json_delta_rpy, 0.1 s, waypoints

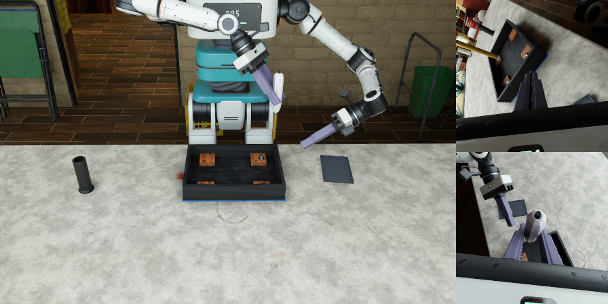R 482 132 269, 30 57 -77, 89 -46 0, 28. L 449 241 83, 8 -83 -56, -69 36 -63, 2. Base. Camera 1538 -31 781, -83 1 -56, 1 100 0

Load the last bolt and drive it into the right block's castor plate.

{"right": {"position": {"x": -6.6, "y": 14.9, "z": 4.9}, "rotation": {"roll": 0.2, "pitch": 0.0, "yaw": 0.1}, "grip": 0.00}, "left": {"position": {"x": 0.9, "y": -5.6, "z": 3.4}, "rotation": {"roll": -3.6, "pitch": 7.2, "yaw": 4.8}, "grip": 0.00}}
